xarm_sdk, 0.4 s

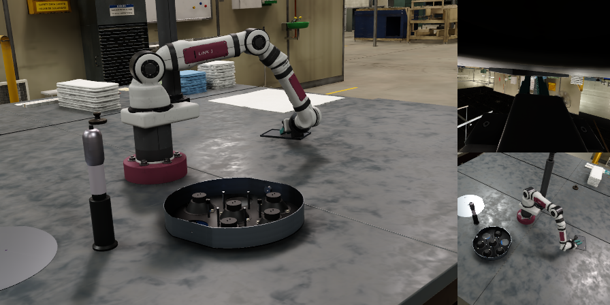R -17 538 16, -81 45 -38, -49 -87 0, 12. Camera 1169 -741 435, -73 63 -27, 66 75 -5
arm.set_servo_cartesian([-17.3, 537.7, 16.0, -179.9, 67.7, -29.2])
arm.set_gripper_position(129)

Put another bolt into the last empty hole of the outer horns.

arm.set_servo_cartesian([-17.3, 537.6, 28.7, -179.9, 67.7, -29.6])
arm.set_gripper_position(161)
